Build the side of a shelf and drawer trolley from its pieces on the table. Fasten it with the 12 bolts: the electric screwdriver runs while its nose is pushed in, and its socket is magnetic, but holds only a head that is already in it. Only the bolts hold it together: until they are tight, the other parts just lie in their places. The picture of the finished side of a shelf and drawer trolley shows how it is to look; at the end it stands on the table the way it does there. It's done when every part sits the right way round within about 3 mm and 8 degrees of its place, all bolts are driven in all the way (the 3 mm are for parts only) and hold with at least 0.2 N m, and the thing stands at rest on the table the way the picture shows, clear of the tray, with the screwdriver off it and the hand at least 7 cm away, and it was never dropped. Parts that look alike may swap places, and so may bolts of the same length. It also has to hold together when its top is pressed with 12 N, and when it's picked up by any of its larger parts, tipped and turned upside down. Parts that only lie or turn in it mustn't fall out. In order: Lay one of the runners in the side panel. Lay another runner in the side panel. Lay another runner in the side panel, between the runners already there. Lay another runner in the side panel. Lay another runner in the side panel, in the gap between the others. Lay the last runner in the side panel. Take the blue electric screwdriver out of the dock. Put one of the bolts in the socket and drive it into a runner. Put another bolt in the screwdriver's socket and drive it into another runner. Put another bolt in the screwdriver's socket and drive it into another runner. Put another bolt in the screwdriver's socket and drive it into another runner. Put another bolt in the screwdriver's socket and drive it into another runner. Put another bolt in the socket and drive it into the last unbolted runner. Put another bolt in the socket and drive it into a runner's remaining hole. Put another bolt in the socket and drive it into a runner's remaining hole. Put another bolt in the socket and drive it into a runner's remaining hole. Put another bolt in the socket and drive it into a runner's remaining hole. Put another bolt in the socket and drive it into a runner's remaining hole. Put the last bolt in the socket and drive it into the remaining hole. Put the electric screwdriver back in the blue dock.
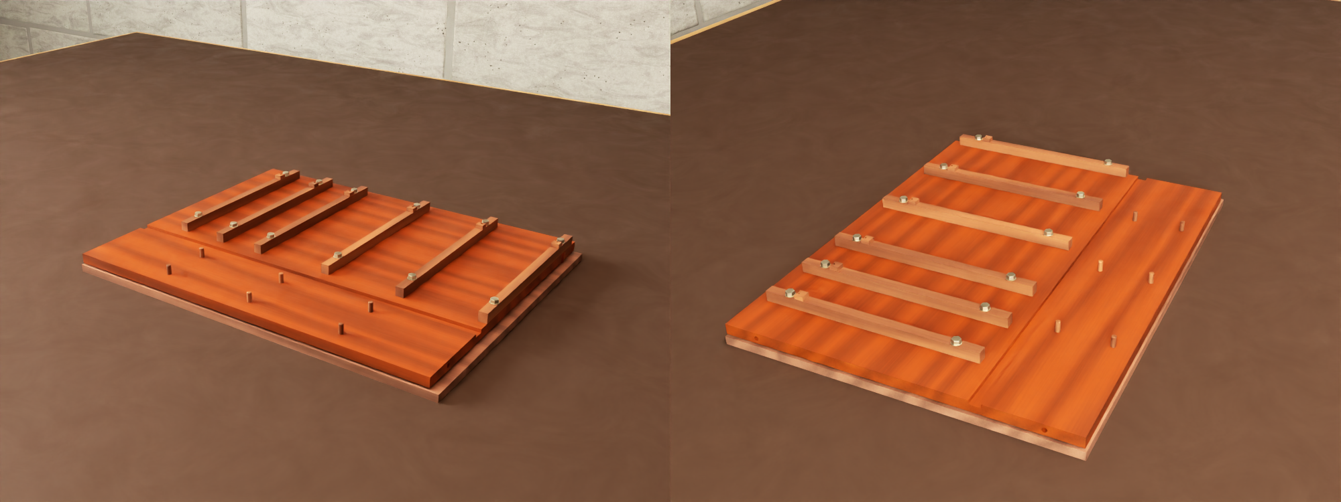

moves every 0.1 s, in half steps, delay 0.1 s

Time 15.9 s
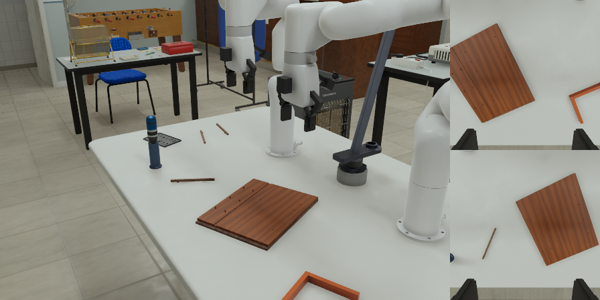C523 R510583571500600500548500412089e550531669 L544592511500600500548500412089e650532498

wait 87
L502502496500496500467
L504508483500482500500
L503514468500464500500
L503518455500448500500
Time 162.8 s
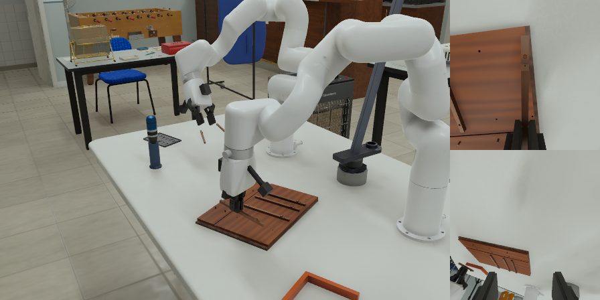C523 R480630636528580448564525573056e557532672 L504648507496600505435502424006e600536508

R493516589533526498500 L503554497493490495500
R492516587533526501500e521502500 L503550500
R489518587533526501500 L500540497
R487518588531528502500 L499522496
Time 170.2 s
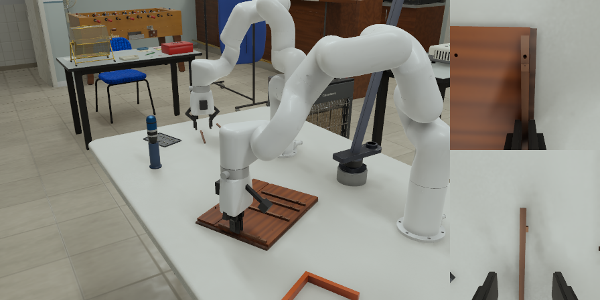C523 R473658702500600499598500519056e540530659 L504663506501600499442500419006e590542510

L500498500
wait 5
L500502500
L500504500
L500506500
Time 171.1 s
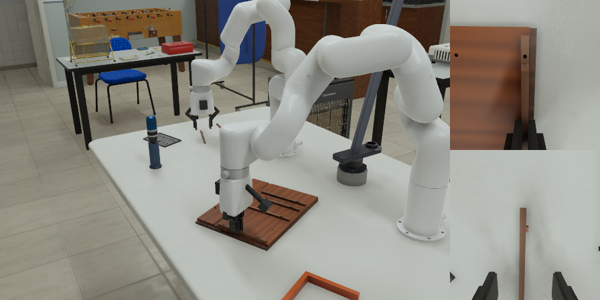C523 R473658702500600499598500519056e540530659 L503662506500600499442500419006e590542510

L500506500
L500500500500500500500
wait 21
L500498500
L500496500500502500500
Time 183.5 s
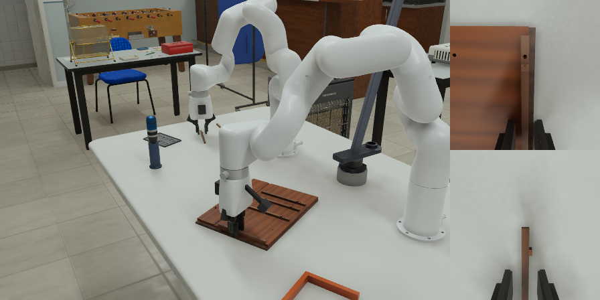C523 R471665706500600499599500517026e527534655 L503663506501600499441499419020e590542510

R502510499
R502510499
R503508497
R502504499
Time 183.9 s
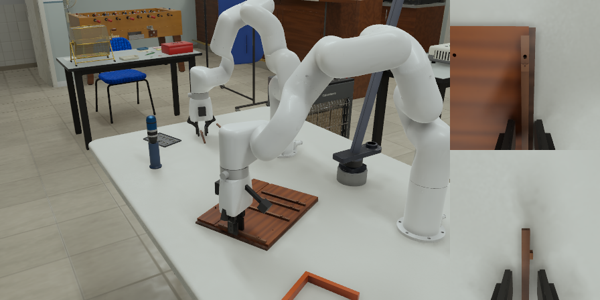C523 R471667706500600499599500517026e526534655 L503663506501600499441499419020e590542510

hold
hold
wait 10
R500500500500502500474
hold
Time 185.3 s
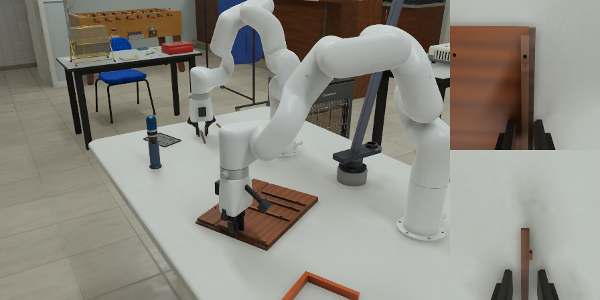C523 R471667706500600499599500517026e526534655 L503663506501600499441499419020e590542510

hold
hold
hold
hold
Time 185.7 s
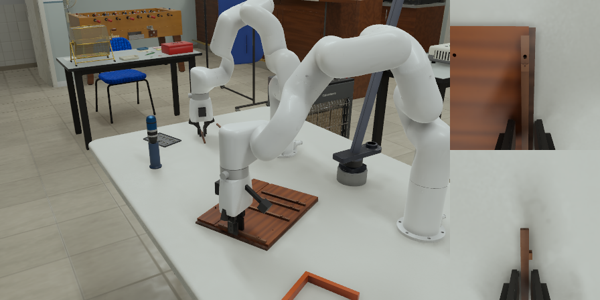C523 R471667706500600499599500516007e526534655 L503663506501600499441499419020e590542510

hold
hold
hold
hold
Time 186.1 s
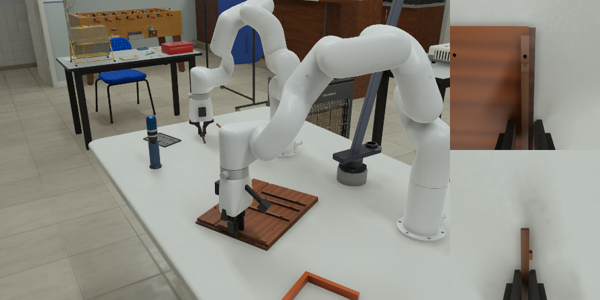C523 R471667706500600499599500516006e526534655 L503663506501600499441499419020e590542510

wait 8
R501486502 L500492500500500500504
R501464502 L498476501
R500444500 L497454503501498502500
R500436494499502498500 L500434506504494502500
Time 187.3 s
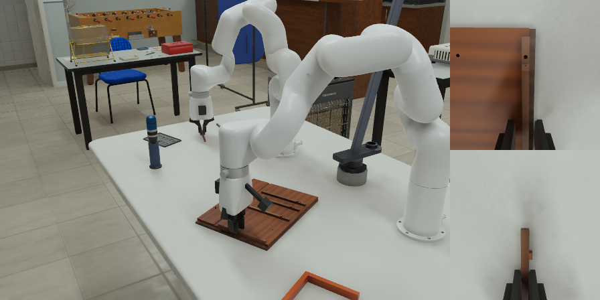C523 R471662706500600499599501516006e534532657 L503660506501600499441499419024e593541510

R501426486495506497500 L501430510512482505500
R503416476490512495500 L499436520524464509500
R505416461491518492500 L500448524533450511500
R504422441489520491500 L494446527540446510500
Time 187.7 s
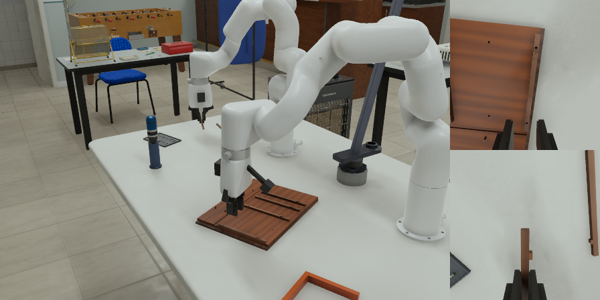C523 R471649703501600496599500512006e549530663 L503647508496600508453505412024e599537509

R499438423489520491500 L493444525543444507500
R497464412488520489500 L493448525542448503500
R494480399488520489500 L494448527547448499500
R491488396489518491500 L493446522548450497500
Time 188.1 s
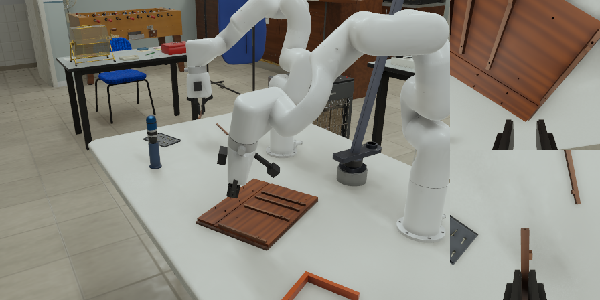C523 R472636688505599489600494497006e561531666 L502636514483593532490531405024e607533507

R490490394489518491500 L493448522549452495500
R491490396489518491500 L493452525549458492500
R494490396491518489500 L494462521542466490500
R495492395491518489500 L498472513530476492500
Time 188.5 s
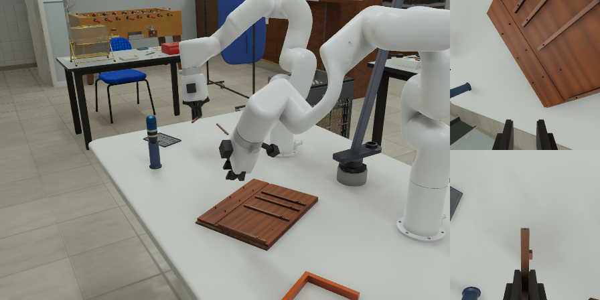C523 R470633666510598481598487484006e561530665 L501625519471579555523561424024e612532506

R499494397491518489500 L498482507519486497500
R505492400491518489500 L498494501510494499500
R509492407491518489500
R510494403491518489500
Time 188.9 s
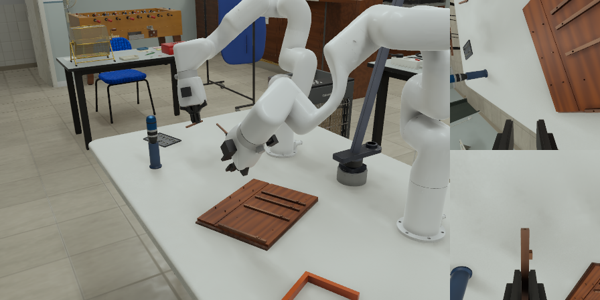C523 R470631642515595473593477470006e558530663 L500621521467571563534571438024e613532505

R514496405491518489500
R519496401492518488500
R523496399492518488500e493500501 L500500500
R527496401492516488500
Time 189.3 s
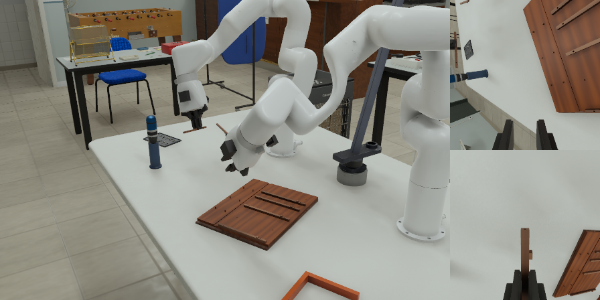C523 R473631623518592466587469461006e557530662 L500621521467570563534571438024e613532505

R532494403491518487500
R537492406491518487500
R539492405494516487500
R535492410494516487500
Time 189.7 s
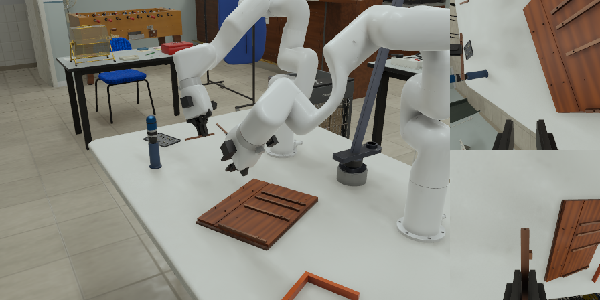C523 R479629602522588459577458452006e556530661 L500621521467571563534571438024e613532505

R537492406492516485500
R537494409491516487500
R539494405494516487500
R537496406494516487500
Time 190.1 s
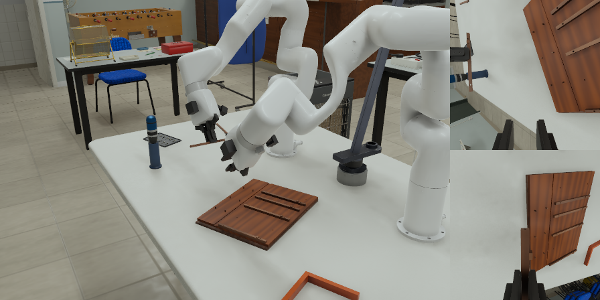C523 R488628580527583452565447446006e553529657 L500621521467571563534571438024e613532505

R537492400492516485500
R536494404494516484500
R536492402494516484500
R531494406494514484500
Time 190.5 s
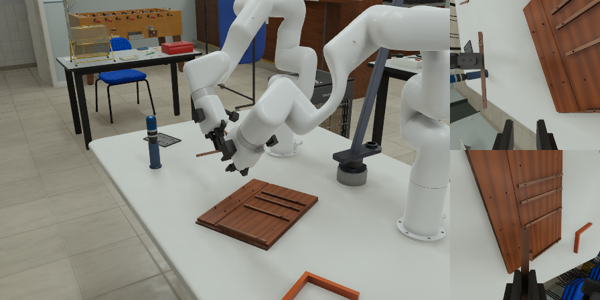C523 R495626562529579446554440441006e551529653 L500621521467571563534571438024e613532505

R530496407494514484500
R530496410495514486500
R528498422495512488500
R516498446496508493500
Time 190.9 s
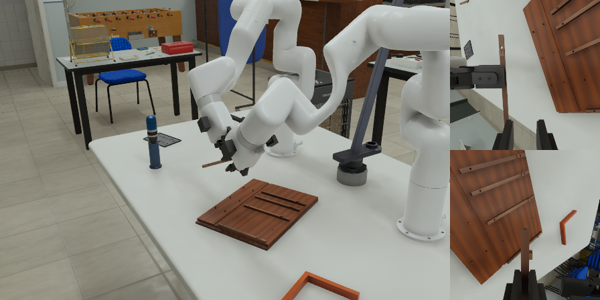C523 R503625539533573440539431438006e545530642 L500621521467571563534571438024e613532505

R505500472498506494500
hold
hold
hold
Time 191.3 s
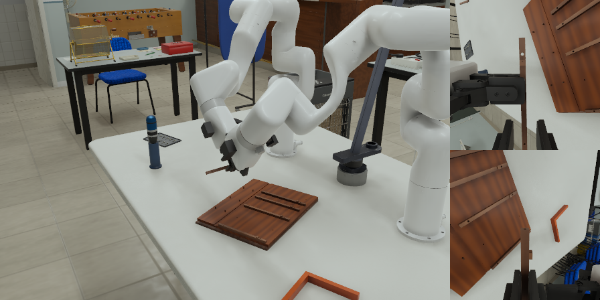C523 R504625534533571438534429438006e544531640 L500621521467571563534571438024e613532505

R500500500
hold
R500500500
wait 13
L498504504499498498500
L495510510500496497500
